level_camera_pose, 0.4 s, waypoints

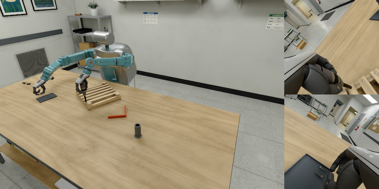R -917 733 1327, 0 97 -22, -72 -15 -68, 0, tips 17 37 106, 18 57 108, 6 43 74. L -459 605 1160, 6 100 5, 71 -8 70, 25, tips 18 -27 123, 23 -67 124, 6 -67 123. Base. Camera 761, -1 49 87, 100 2 0
R271683582500597478428485432000t500500500i500500500m500500500 L385651540506600505571492570025t500500500i500500500m500500500 B500500500

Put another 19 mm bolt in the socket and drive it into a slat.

R271683581500597478428485432000m500501500 L386654540506600506571491570010t500468487i498516495m500515494
